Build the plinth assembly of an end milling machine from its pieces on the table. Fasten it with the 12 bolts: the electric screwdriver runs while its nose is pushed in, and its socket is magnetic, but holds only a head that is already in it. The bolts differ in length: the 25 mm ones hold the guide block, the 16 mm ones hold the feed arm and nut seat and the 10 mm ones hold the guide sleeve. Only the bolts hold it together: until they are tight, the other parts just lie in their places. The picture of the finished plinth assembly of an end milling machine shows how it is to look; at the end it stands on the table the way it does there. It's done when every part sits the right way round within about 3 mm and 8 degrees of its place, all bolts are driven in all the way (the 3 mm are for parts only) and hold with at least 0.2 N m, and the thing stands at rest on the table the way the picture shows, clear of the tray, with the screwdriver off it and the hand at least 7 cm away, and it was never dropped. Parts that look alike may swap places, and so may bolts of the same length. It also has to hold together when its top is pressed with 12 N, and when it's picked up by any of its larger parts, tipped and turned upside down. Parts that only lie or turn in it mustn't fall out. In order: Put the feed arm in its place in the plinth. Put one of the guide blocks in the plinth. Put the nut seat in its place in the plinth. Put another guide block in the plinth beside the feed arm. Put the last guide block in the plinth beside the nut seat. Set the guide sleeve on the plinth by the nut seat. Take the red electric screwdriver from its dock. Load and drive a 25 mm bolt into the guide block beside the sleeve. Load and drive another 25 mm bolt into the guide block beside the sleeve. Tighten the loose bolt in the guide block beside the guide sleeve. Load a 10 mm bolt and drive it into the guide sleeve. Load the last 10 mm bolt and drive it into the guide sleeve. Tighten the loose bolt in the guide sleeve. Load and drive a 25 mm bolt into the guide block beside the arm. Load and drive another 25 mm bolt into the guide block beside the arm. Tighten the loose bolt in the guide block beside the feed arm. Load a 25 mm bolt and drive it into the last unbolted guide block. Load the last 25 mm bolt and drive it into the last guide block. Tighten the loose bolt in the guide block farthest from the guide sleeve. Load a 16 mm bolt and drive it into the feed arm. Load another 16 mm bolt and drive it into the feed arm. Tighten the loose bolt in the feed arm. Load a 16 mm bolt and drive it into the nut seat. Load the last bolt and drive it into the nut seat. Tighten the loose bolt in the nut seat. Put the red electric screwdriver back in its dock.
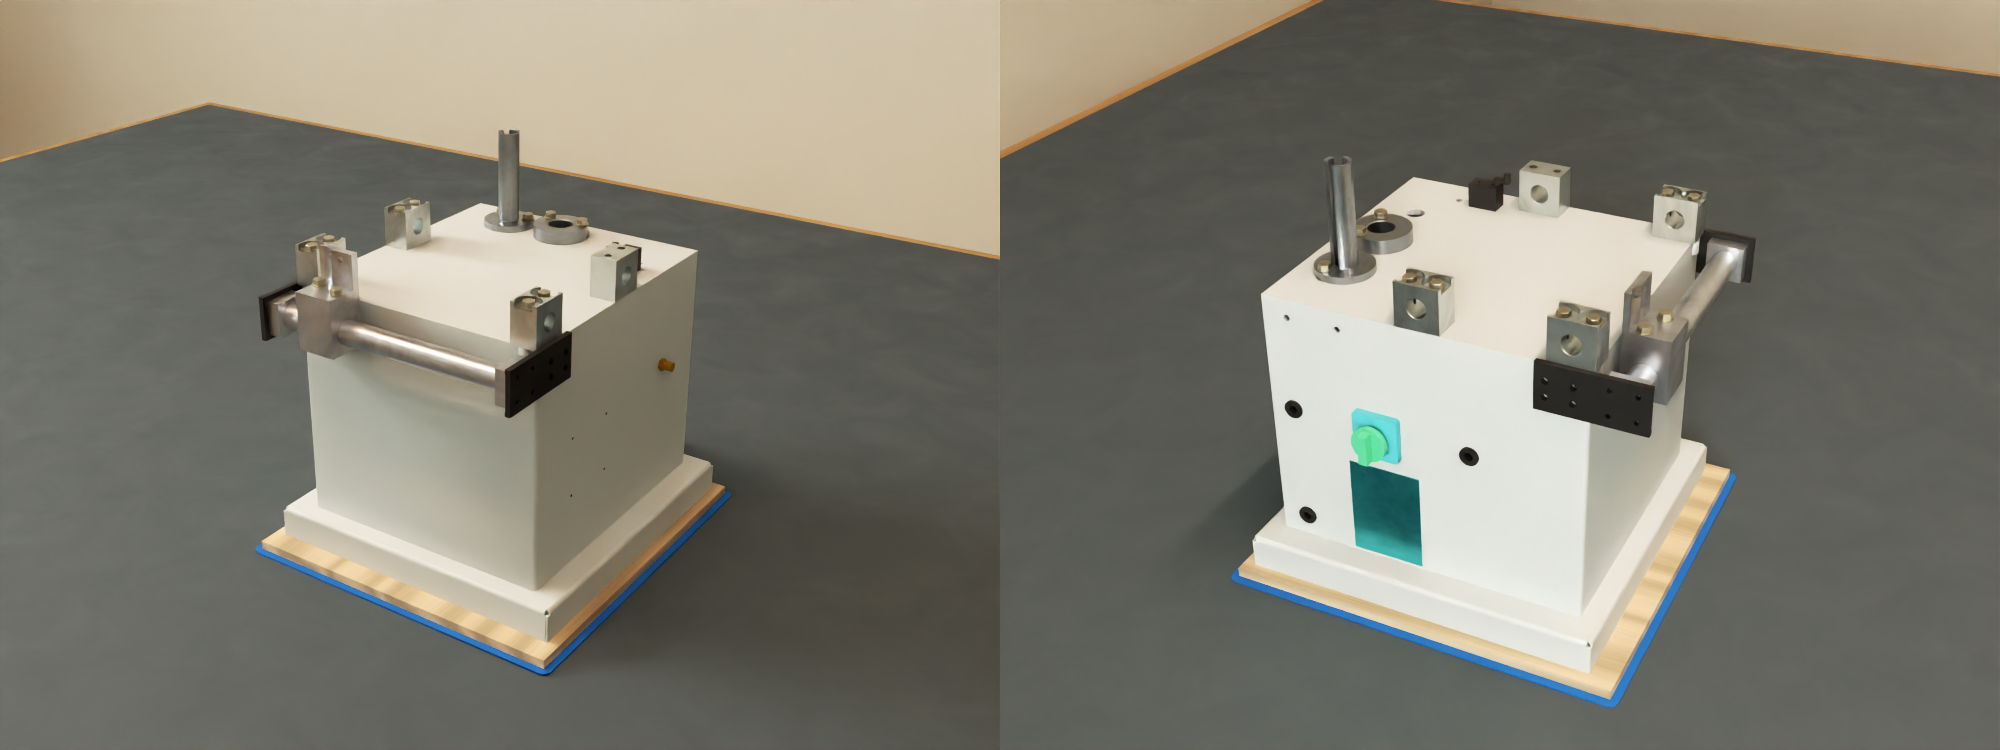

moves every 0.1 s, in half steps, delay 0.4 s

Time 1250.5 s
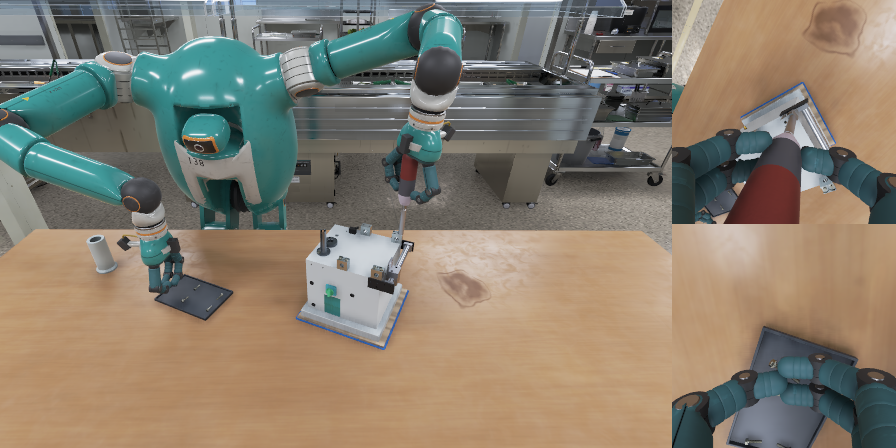C533 R405647410500600500504500600000t500494628i512504629m488504630e336564426 L534588412492599512553515417021t500520629i512483630m488479629e550522478

hold
hold
hold
hold
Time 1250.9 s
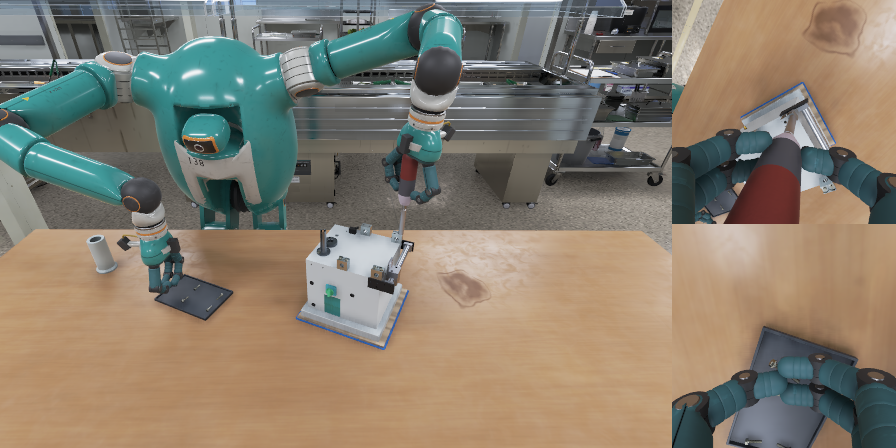C533 R405647410500600500504500600000t500494628i512504629m488504630e336564426 L534588412492599512553515417021t500520629i512483630m488479629e550522478

hold
hold
hold
hold
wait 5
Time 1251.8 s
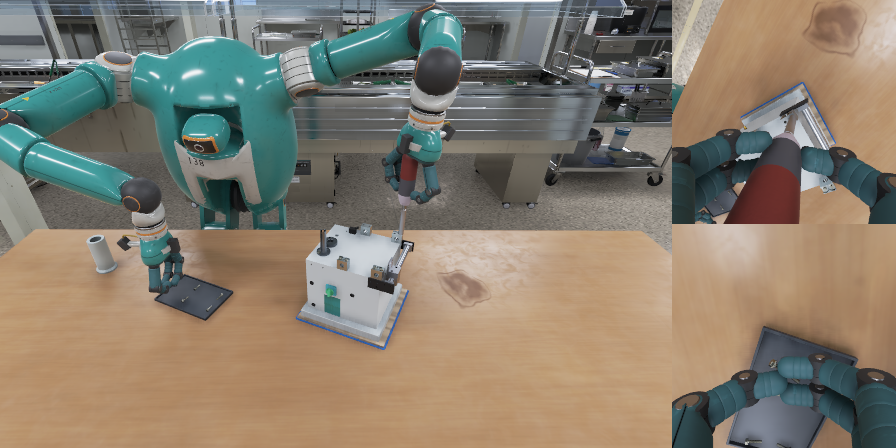C533 R405647410500600500504500600000t500494628i512504629m488504630e336564426 L534588412492599512553515417021t500520629i512483630m488479629e550522478

hold
hold
hold
hold
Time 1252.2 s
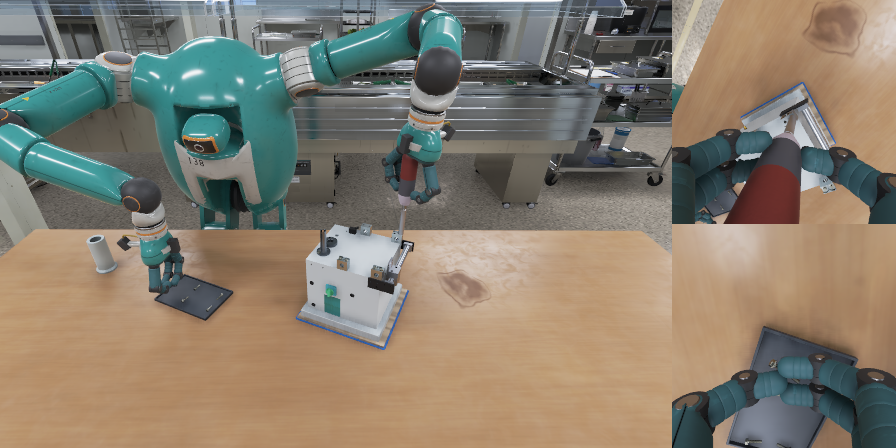C533 R405647410500600500504500600000t500494628i512504629m488504630e336564426 L534588412492599512553515417021t500520629i512483630m488479629e550522478

hold
hold
hold
hold
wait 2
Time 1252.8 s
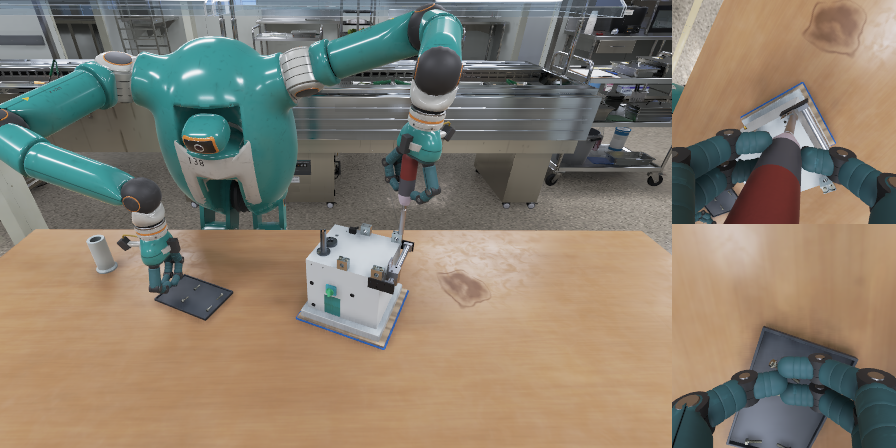C533 R405647410500600500504500600000t500494628i512504629m488504630e336564426 L534588412492599512553515417021t500520629i512483630m488479629e550522478

hold
hold
hold
hold
hold
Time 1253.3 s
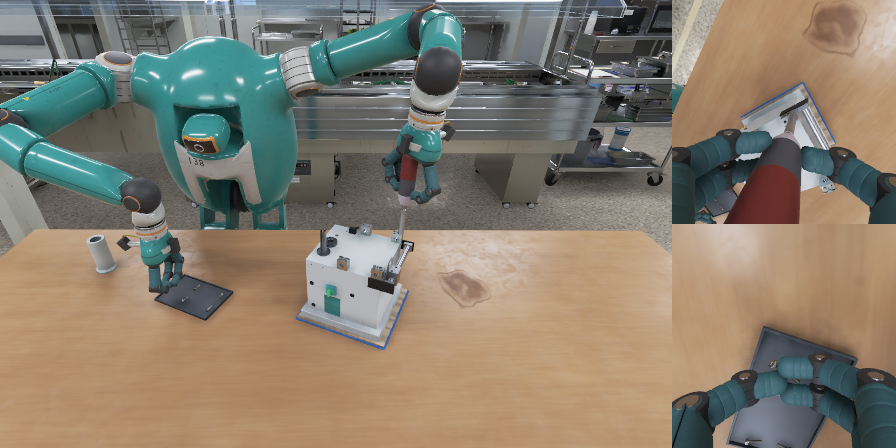C533 R405647410500600500504500600000t500494628i512504629m488504630e336564426 L534588412492599512553515417021t500520629i512483630m488479629e550522478

hold
hold
hold
hold
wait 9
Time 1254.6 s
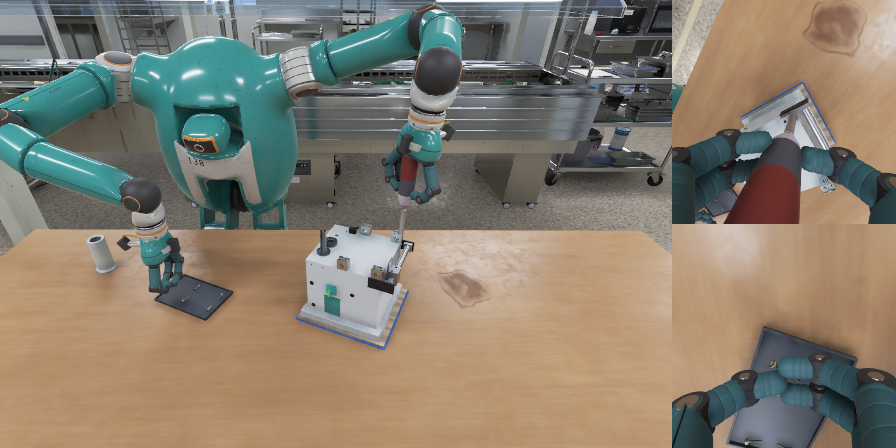C533 R405647410500600500504500600000t500494628i512504629m488504630e336564426 L534588412492599512553515417021t500520629i512483630m488479629e550522478

hold
hold
hold
hold
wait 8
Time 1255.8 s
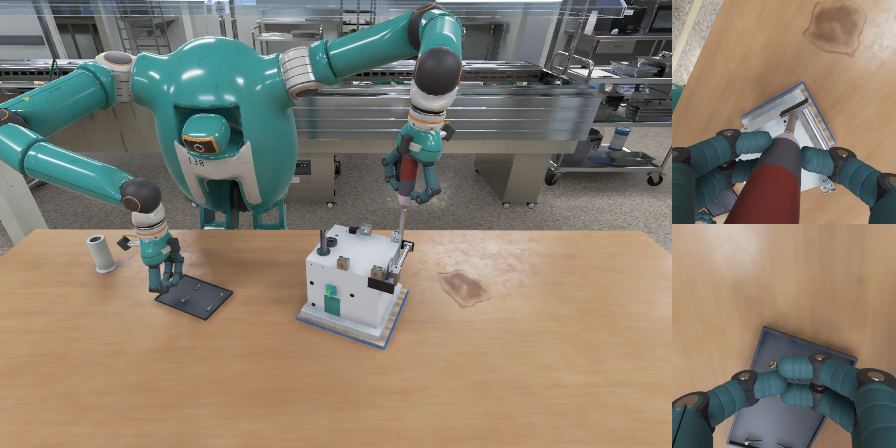C533 R405647410500600500504500600000t500494628i512504629m488504630e336564426 L534588412492599512553515417021t500520629i512483630m488479629e550522478

hold
hold
hold
hold
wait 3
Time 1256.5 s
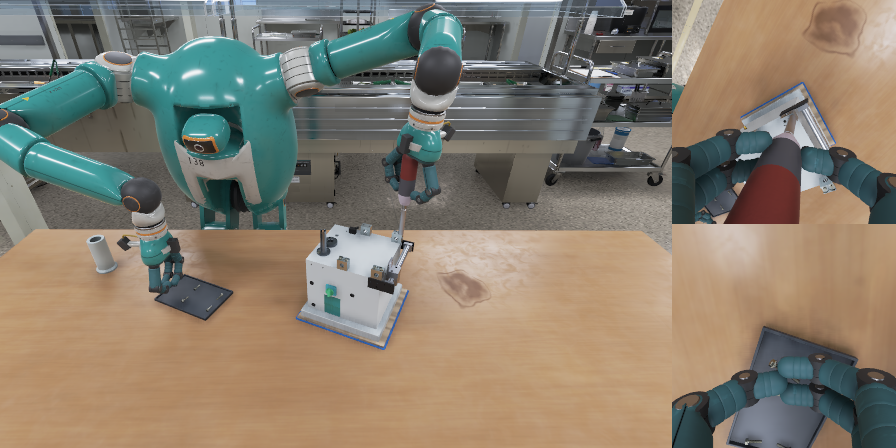C533 R405647410500600500504500600000t500494628i512504629m488504630e336564426 L534588412492599512553515417021t500520629i512483630m488479629e550522478

hold
hold
hold
Li500512493
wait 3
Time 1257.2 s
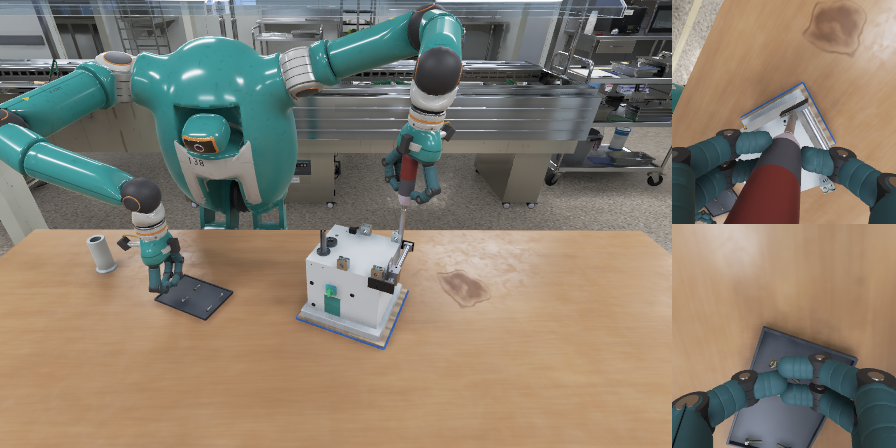C533 R405647410500600500504500600000t500494628i512504629m488504630e336564426 L534588412492599512553515417021t500520629i512483630m488479629e550522478

hold
hold
hold
hold
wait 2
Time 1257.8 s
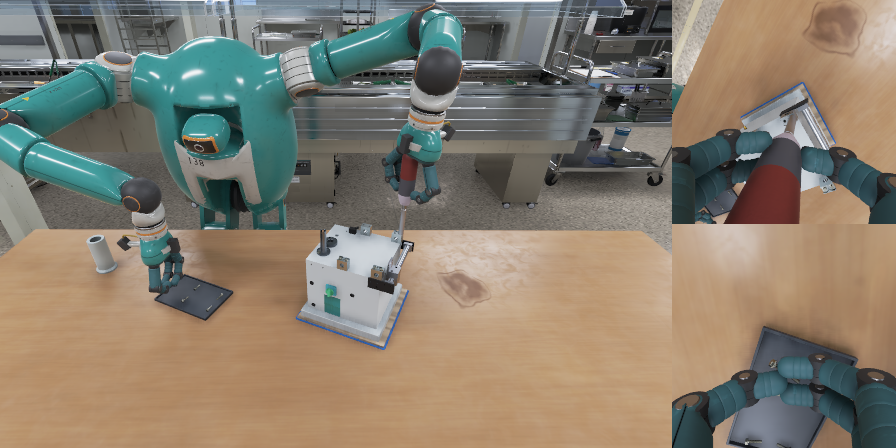C533 R405647410500600500504500600000t500494628i512504629m488504630e336564426 L534588412492599512553515417021t500520629i512483630m488479629e550522478

hold
hold
hold
hold
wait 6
